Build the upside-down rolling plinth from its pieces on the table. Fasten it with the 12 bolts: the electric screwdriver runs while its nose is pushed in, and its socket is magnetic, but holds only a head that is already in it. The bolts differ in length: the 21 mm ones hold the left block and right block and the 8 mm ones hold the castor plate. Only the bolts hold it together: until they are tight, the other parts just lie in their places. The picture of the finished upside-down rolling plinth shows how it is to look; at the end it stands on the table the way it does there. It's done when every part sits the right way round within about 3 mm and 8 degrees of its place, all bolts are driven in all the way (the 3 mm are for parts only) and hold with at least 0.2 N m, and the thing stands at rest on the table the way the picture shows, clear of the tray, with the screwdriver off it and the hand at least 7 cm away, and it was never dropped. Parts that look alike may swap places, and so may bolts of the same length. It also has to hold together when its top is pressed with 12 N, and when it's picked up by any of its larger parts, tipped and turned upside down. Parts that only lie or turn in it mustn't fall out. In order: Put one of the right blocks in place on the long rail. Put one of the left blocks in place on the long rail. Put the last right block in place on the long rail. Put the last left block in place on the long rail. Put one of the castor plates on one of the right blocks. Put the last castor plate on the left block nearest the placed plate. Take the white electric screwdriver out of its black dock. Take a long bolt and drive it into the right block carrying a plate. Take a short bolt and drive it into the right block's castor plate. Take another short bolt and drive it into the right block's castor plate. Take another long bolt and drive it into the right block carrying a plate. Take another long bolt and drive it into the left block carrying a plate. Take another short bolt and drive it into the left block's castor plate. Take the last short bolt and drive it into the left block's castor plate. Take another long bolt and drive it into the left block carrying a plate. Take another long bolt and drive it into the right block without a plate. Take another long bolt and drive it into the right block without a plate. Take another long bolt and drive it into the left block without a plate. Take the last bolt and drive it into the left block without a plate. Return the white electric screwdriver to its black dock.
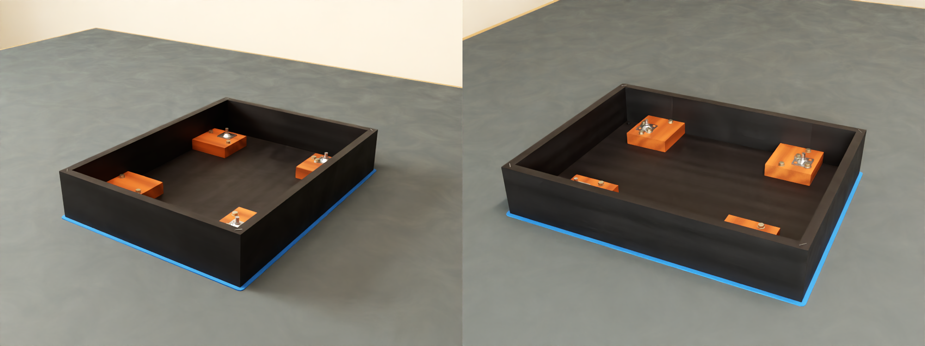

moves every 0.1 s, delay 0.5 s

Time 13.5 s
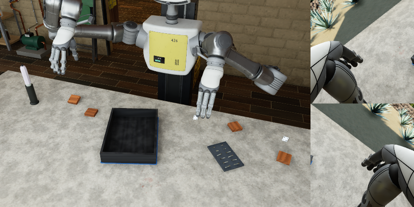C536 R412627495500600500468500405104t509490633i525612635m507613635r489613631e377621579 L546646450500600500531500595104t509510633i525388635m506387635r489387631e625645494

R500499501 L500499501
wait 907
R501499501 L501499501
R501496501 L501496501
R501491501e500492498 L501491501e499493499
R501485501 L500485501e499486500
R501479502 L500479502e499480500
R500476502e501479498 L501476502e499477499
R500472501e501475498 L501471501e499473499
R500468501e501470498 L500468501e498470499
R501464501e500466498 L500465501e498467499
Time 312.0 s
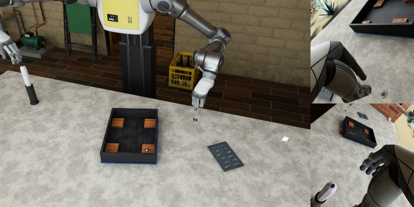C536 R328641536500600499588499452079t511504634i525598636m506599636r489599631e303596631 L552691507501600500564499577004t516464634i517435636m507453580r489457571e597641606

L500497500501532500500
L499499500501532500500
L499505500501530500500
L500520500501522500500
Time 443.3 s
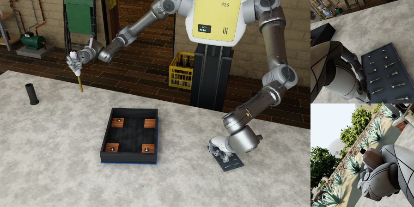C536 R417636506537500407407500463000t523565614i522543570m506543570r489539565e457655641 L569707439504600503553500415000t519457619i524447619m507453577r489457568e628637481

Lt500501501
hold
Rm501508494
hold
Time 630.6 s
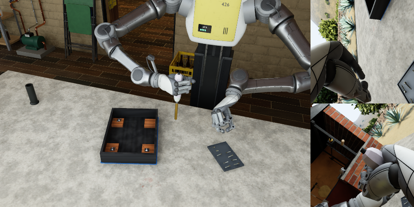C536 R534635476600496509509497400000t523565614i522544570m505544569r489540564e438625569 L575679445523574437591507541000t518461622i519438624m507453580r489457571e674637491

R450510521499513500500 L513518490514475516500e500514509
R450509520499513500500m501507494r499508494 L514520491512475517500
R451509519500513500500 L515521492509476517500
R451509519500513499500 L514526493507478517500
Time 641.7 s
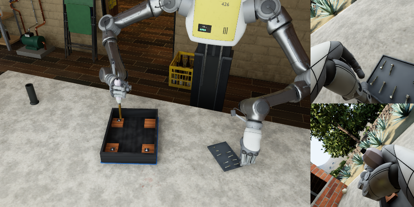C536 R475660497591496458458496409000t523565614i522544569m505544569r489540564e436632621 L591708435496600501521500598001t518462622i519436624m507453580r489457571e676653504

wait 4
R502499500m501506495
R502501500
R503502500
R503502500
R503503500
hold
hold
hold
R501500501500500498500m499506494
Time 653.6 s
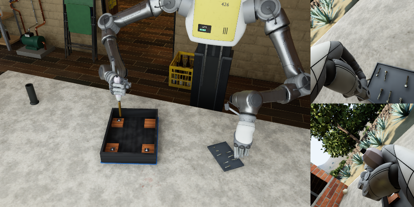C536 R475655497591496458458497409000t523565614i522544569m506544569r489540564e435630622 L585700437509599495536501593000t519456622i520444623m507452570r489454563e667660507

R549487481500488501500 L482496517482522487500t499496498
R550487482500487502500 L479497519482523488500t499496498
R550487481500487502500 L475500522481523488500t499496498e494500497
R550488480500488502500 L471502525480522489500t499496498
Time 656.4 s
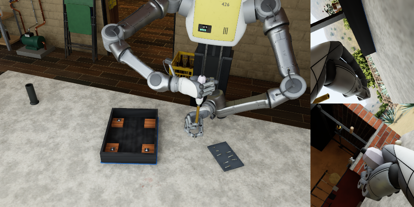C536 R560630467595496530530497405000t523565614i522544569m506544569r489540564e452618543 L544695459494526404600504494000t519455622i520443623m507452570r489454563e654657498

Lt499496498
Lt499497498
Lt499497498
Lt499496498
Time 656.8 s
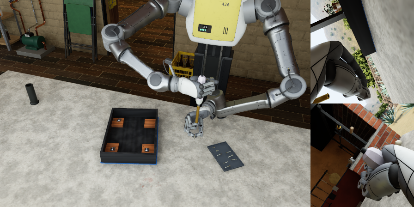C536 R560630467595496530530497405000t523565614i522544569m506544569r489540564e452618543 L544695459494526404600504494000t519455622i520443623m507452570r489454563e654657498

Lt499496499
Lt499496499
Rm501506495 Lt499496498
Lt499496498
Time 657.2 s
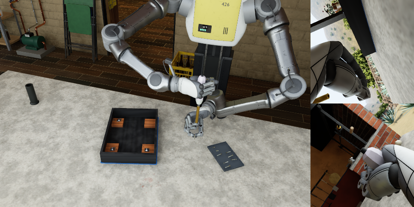C536 R560630467595496530530497405000t523565614i522544569m506544569r489540564e452618543 L544695459494526404600504494000t519455622i520443623m507452570r489454563e654657498

Lt499497498
Rm500506495 Lt499496498
Lt499496498
Lt499496498
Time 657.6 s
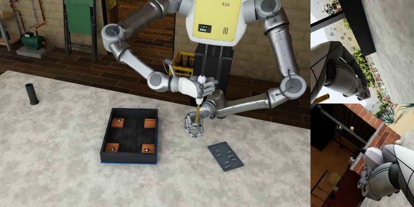C536 R560630467595496530530497405000t523565614i522544569m506544569r489540564e452618543 L544695459494526404600504494000t519455622i520443623m507452570r489454563e654657498

Lt499496498
Lt499496498
Lt499496498i501504498
Lt499496498
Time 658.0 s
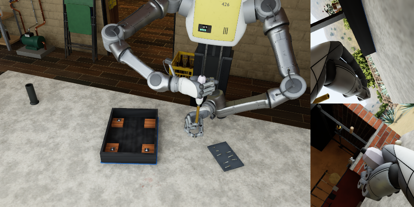C536 R560630467595496530530497405000t523565614i522544569m506544569r489540564e452618543 L544695459494526404600504494000t519455622i520443623m507452570r489454563e654657498

Lt499496499
Rm499506495 Lt498496499
Lt498496499
Lt498496498
Lt498496498i500503499
Lt498496498
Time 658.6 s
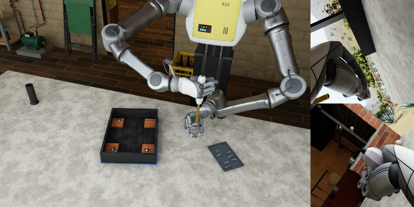C536 R560630467595496530530497405000t523565614i522544569m506544569r489540564e452618543 L544695459494526404600504494000t519455622i520443623m507452570r489454563e654657498

Rm500506495 Lt498496498
Lt499496498
Lt499496498
Lt499496498
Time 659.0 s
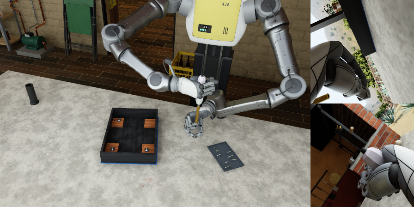C536 R560630467595496530530497405000t523565614i522544569m505544569r489540564e452618543 L544695459494526404600504494000t519455622i520444623m507452570r489454563e654657498

Lt499496498
Lt498496498i501504498
Lt498496498
Rm501506495 Lt499496498
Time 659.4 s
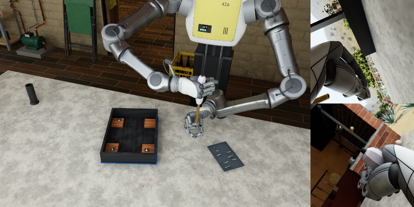C536 R560630467595496530530497405000t523565614i522544569m506544569r489540564e452618543 L544695459494526404600504494000t519455622i520443623m507452570r489454563e654657498

Lt498496498
Lt498496498
Lt498496498
Lt498496498
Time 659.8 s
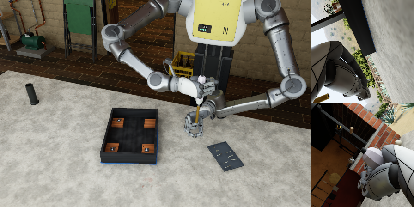C536 R560630467595496530530497405000t523565614i522544569m506544569r489540564e452618543 L544695459494526404600504494000t519455622i520443623m507452570r489454563e654657498

Rm500506495 Lt498496498
Lt498496498
Lt498496498
Lt498496498
Lt498496498
Rm499506495 Lt498496498
Lt498496498
Lt498496498
Lt498496498
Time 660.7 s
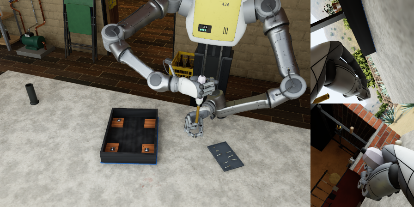C536 R560630467595496530530497405000t523565614i522544569m506544569r489540564e452618543 L544695459494526404600504494000t519455622i520444623m507452570r489454563e654657498

Lt498496498
Lt498496498
Lt498496498
Lt498496498
Rm500506495 Lt498496498
Lt498496498
Lt498496499
Rm501506495 Lt498496499
Lt498496498
Lt498496498
Lt498496498
Lt498496498
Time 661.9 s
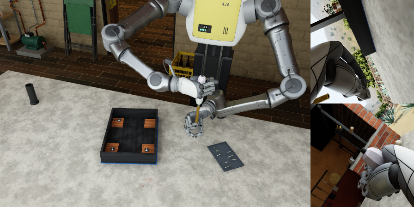C536 R560630467595496530530497405000t523565614i522544569m506544569r489540564e452618543 L544696459494526404600504494000t519456622i520444623m507452570r489454563e654657498

Lt498496498
Lt498496498
Rm500505495 Lt498496498
Lt498496498
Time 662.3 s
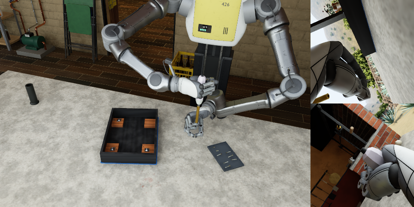C536 R560630467595496530530497405000t523565614i522544569m506544569r489540564e452618543 L544695459494526404600504494000t519456622i520444623m507452570r489454563e654657498

Lt498496498
Lt498496498
Rm499506495 Lt498496498
Lt498496498
Lt498496498
Lt498496498
Lt498496499
Lt498496499
Lt498496498
Lt498496498
Lt498496498
Rm501506495 Lt498496498
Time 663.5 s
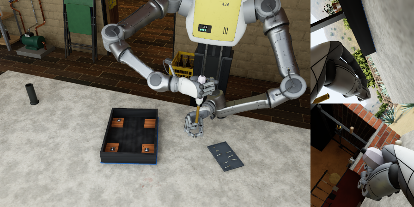C536 R560630467595496530530497405000t523565614i522544569m505544569r489540564e452618543 L544695459494526404600504494000t519456622i520444623m507452570r489454563e654657498

Rr500507494 Lt498496498
Lt498496498
Lt498496498
Lt498496498
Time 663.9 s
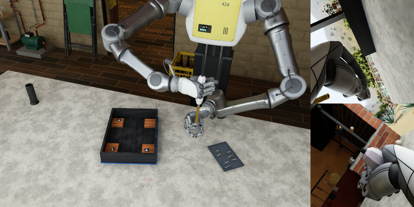C536 R560630467595496530530497405000t523565614i522544569m506544569r489540564e452618543 L544695459494526404600504494000t519456622i520444623m507452570r489454563e654657498

Lt498496498
Lt498496498
Rr499507493 Lt498496498
Rm499506496 Lt498496498
Lt498496498
Lt498496498
Rm500505495 Lt498496498
Lt498496498
Ri500507493 Lt498496498
Lt498496498
Lt498496498
Lt498496499i500503499
Lt498496499
Lt498496498
Lt499496498
Lt499496498i501503498
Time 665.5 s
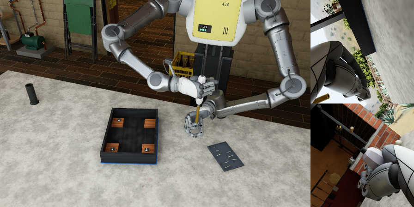C536 R560630467595496530530497405000t523565614i522544569m506544569r489540564e452618543 L544695459494526404600504494000t519456622i520444623m507452570r489454563e654657498

Ri501506493 Lt499496498
Lt498496498
Lt498496498
Lt498496498
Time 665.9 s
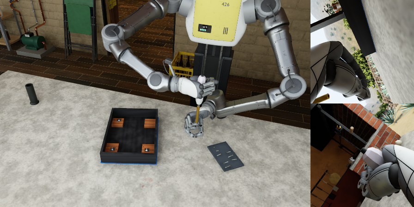C536 R560630467595496530530497405000t523565614i522544569m506544569r489540564e452618543 L544695459494526404600504494000t519456622i520444623m507452570r489454563e654657498

Lt498496498
Lt498496498
Rm501505495 Lt498496499
Lt498496499
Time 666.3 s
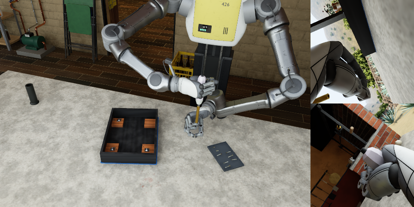C536 R560630467595496530530497405000t523565614i522544569m506544569r489540564e452618543 L544695459494526404600504494000t519455622i520444623m507452570r489454563e654657498

Lt498496499
Lt498496498
Lt498496498
Lt498496498
Rm500505496 Lt498496498
Lt498496498
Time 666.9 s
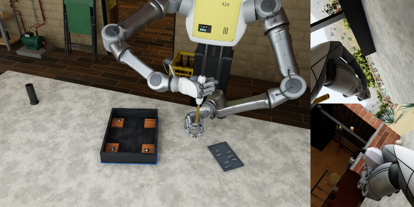C536 R560630467595496530530497405000t523565614i522544569m506544569r489540564e452618543 L544696459494526404600504494000t519455622i520444623m507452570r489454563e654657498

Lt498496498
Lt498496498
Rm499505495 Lt498496498
Lt498496498
Lt498496498
Ri501507494 Lt498496498
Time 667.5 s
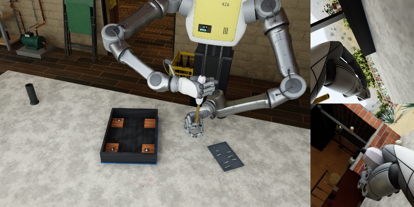C536 R560630467595496530530497405000t523565614i522544569m505544569r489540564e452618543 L544695459494526404600504494000t519455622i520444623m507452570r489454563e654657498

Lt498496498
Lt498496498
Lt498496498
Ri501506493 Lt498496498
Rm500505496 Lt498496498
L500496501500500501500t498496498
L500489502501501501500t498496498
L501481502502502502500t498496498
Rm501505496 L502473501502502503500t498496498
L501471501503503503500t498496498e508486490
L501474501502503502500t498496498
L500482502501502502500t498496498
Rm500505495 L500491502t498496498
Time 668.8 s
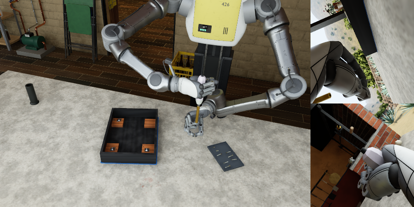C536 R560630467595496530530497405000t523566614i522544569m506544569r489540564e452618543 L544693459492527404600505494000t519456622i520444623m507452570r489454563e656655497

L500496502t498496498
Lt498496498
Lt498496498
Lt498496498
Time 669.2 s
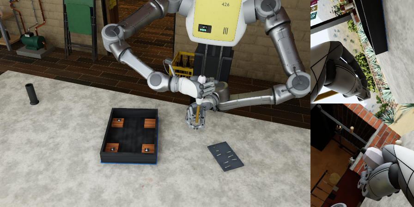C536 R560630467595496530530497405000t523566614i522544569m506544569r489540564e452618543 L544682459488530405599509490000t519456622i520444623m507452570r489454563e659651494

Rm499505495 Lt498496498
Lt499496498
Lt499496498
Lt499496498
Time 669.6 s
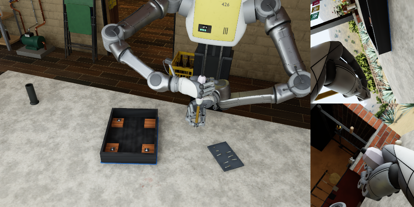C536 R560630467595496530530497405000t523566614i522544569m506544569r489540564e452618543 L544681460487530405599510490000t519456622i520444623m507452570r489454563e659651494

Lt499496498
Ri500506493m500505496 Lt499496498
Rr499507493 Lt499496498
Lt499496498
Lt499496498
Lt499496498
Lt499496498
Lt499496498
Lt499496499
Lt499496499
Lt499496498
Rm501505495 Lt499496498
Lt499496498
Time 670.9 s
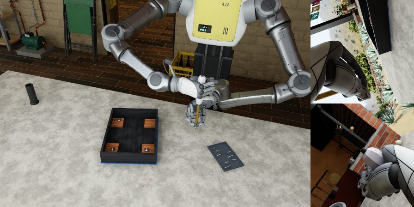C536 R560630467595496530530497405000t523566614i522544569m506544569r489540564e452618543 L544681460487530405599510490000t519456622i520444623m507452570r489454563e659651494

Lt499496498
Ri501506493 Lt499496498
Lt499496498
Lt499496498
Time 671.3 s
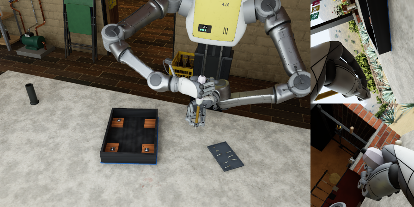C536 R560630467595496530530497405000t523566614i522544569m506544569r489540564e452618543 L544681460487530405599510490000t519456622i520444623m507452570r489454563e659651494

Lt499496498
Rm500505496 Lt499496498
Lt499496498
Lt499496498
Rm499505496 Lt499496498i500502499
Lt499496498
Rr500507493 Lt499496498
Lt499496499i500503499
Lt499496499
Rm500505495 Lt499496499
Lt499496498
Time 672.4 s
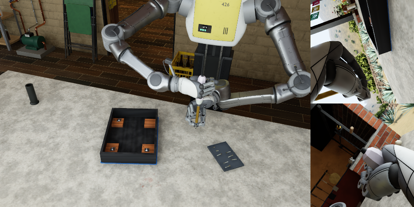C536 R560630467595496530530497405000t523566614i522544569m506544569r489540564e452618543 L544681460487530405599510490000t519456622i520444623m507452570r489454563e659651494

Lt499496498
Lt499496498
Rr499507493 Lt499496498
Lt499496498
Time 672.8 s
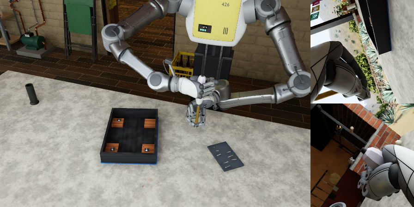C536 R560630467595496530530497405000t523566614i522544569m505544569r490540564e452618543 L544681460487530405599510490000t519455622i520444623m507452570r489454563e659651494

Lt499496498
Lt499496498
Rm501505496 Lt499496498
Lt499496498
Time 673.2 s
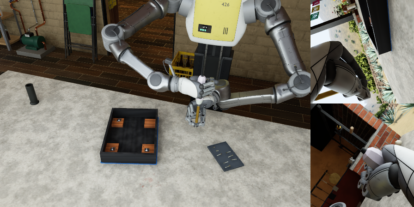C536 R560630467595496530530497405000t523566614i522544569m506544569r490540564e452618543 L544681460487530405599510490000t519455622i520444623m507452570r489454563e659651494

Lt499496498
Lt499496499
Lt498496499
Lt498496499
Rm500505495 Lt498496498i501504498
Lt498497498
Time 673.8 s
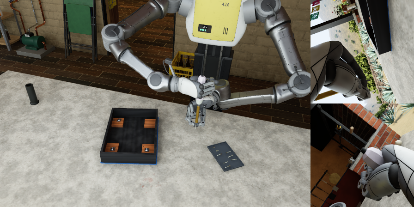C536 R560630467595496530530497405000t523566614i522544569m506544569r489540564e452618543 L544681460487530405599510490000t519455622i520444623m507452570r489454563e659651494

Rm499505495 Lt498497498
Lt498496498
Lt498496498
Lt498496498i500503498
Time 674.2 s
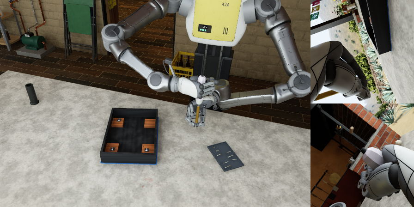C536 R560630467595496530530497405000t523566614i522544569m506544569r489540564e452618543 L544681460487530405599510490000t519455622i520444624m507452570r489454563e659651494

Lt498496498
Lt498496498
Rm500505496 Lt498496498
Lt498496498
Lt498496499
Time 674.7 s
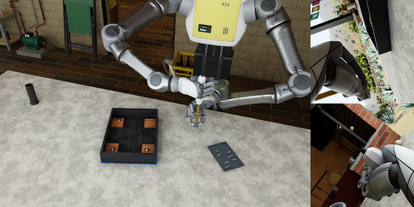C536 R560630467595496530530497405000t523566614i522544569m506544569r489540564e452618543 L544681460487530405599510490000t519456622i520444623m507452570r489454563e659651494

Lt498496499
Lt498496499
L501497500500500501500t498496498
L501494500500500502500t498496498
L501493501t498496498
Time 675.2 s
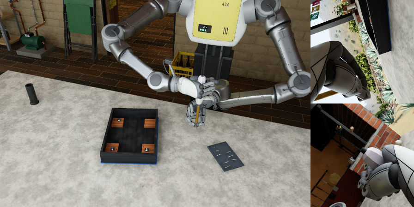C536 R560630467595496530530497405000t523566614i522544569m506544569r489540564e452618543 L544681460487530405599510490000t519456622i520444623m507452570r489454563e659651494

L501493501t498496498
L500494500t498496498
Rm501505495 L500494500t498496498
L500495501t498496498
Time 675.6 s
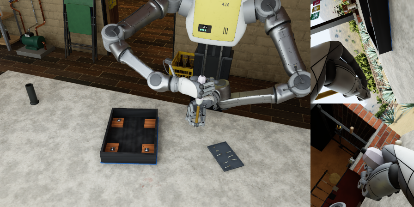C536 R560630467595496530530497405000t523566614i522544569m506544569r489540564e452618543 L544680459487530405599511490000t519455622i520444623m507452570r489454563e659651494

Lt498496498
Lt498496498
L500499501t498496498e498498498
Rm500505496 L500504501t498496498
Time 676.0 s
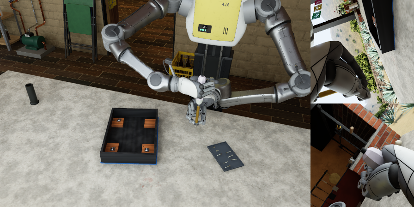C536 R560630467595496530530497405000t523566614i522544569m506544569r489540564e452618543 L544678459487530406599511490000t519456622i520444623m507452570r489454563e660650494

L500510502t498496498
L501514503t499496498
L501513502t499496498
Rm499505496 L500508502t499496498
